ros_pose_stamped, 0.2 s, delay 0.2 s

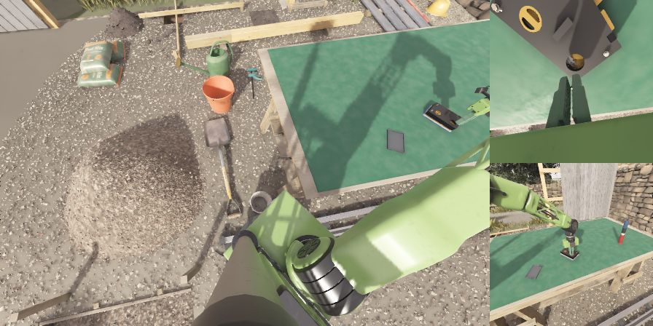R 1040 -145 46, -8 -7 -99, 85 -53 -3, 6. Base. Camera -21 235 713, 25 26 -93, 72 -69 0
pose: {position: {x: 1.0401, y: -0.1448, z: 0.0458}, orientation: {x: 0.874, y: 0.483, z: -0.051, w: 0.014}}
gripper: {position: 0.0059}
base: {forward: 0.0000, left: 0.0000, turn_left: 0.000}

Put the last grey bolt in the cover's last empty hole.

pose: {position: {x: 1.0453, y: -0.1487, z: 0.0374}, orientation: {x: 0.877, y: 0.475, z: -0.065, w: 0.041}}
gripper: {position: 0.0000}
base: {forward: 0.0000, left: 0.0001, turn_left: 0.000}
